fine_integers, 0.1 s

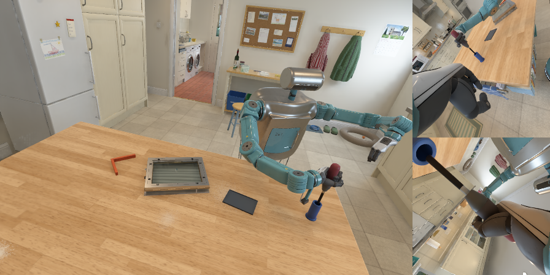R 677 -62 1002, 56 83 2, -82 56 7, 0, tips 35 63 103, 20 36 69, 5 35 68. L 522 271 958, 0 1 -100, -34 94 1, 4, tips 18 -33 106, 18 -61 108, 7 -43 74. Base. Camera 1153 -819 1501, -83 27 -48, 25 96 10
67727,-6241,100153,-7012,14451,8160,0,3535,6290,10328,1990,3627,6922,541,3532,6843,52226,27058,95770,-5468,30895,98,419,1776,-3301,10594,1816,-6092,10771,657,-4347,7420,0,0,0

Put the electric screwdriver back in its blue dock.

67727,-6241,98543,-7041,14513,8140,0,3444,6596,10166,2177,4633,5533,536,4424,5874,52197,27059,95788,-5468,30892,95,435,1778,-3282,10598,1812,-6087,10763,656,-4352,7436,0,0,0
